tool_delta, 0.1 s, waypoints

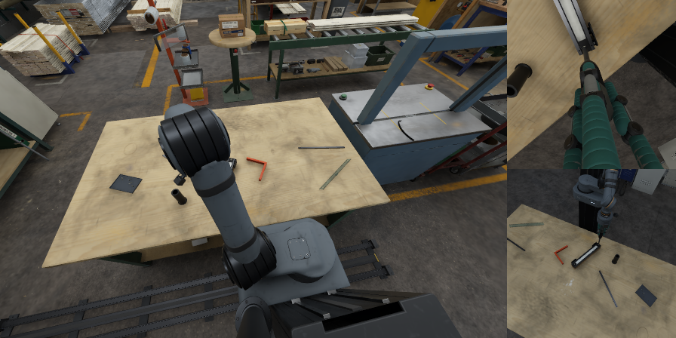R -188 629 343, 1 100 -2, 99 0 17, 32. Base. Camera 859, 0 83 56, 100 0 0

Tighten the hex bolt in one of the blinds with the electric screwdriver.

R500500499501500500468 B500500500
